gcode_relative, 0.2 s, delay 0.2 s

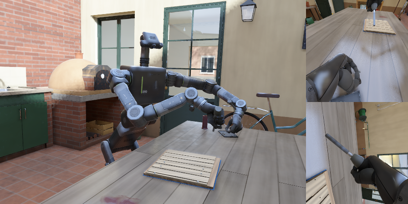R 634 17 920, 57 -27 -77, 52 85 9, 0, tips 35 63 103, 20 37 70, 6 35 70, -9 31 65, -21 29 64. L 450 362 806, -42 -42 -80, -82 56 14, 0, tips 18 -39 106, 19 -51 108, 7 -45 63, -10 -43 56, -22 -42 51. Base. Camera 1284 -922 1198, -77 62 -14, 62 78 3

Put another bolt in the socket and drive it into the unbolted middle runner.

T1 G91 G1 X-0.2 Y0.5 Z-0.5 A0.3 B0.2 C-0.1 S0.0
T2 G91 G1 X8.9 Y-41.0 Z7.6 A-1.5 B8.6 C9.4 S0.0
